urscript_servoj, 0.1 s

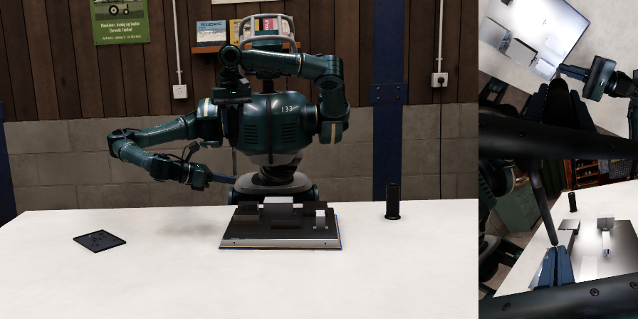R joints 77 62 -87 104 -22 64 -89, 384 -114 908, -29 92 -27, 95 30 0, 2. L joints 124 -5 -88 70 -58 100 -84, 379 -101 1062, 0 -1 -100, 30 -96 1, 33. Torso joints 258. Base. Camera 1792 35 1279, -97 -8 -21, -8 100 -5
servoj([1.3499, 1.0754, -1.5104, 1.8161, -0.3873, 1.1187, -1.5545]) # right
rq_move(251) # right
servoj([2.1633, -0.0796, -1.5296, 1.2270, -1.0045, 1.7461, -1.4711]) # left
rq_move(178) # left
set_torso([0.258])
set_base([0.000, 0.000, 0.0000])

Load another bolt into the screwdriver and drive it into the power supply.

servoj([1.3484, 1.0997, -1.5076, 1.8502, -0.3895, 1.0763, -1.5394]) # right
rq_move(255) # right
servoj([2.1647, -0.0797, -1.5287, 1.2260, -1.0037, 1.7475, -1.4712]) # left
rq_move(220) # left
set_base([0.000, 0.000, 0.0001])
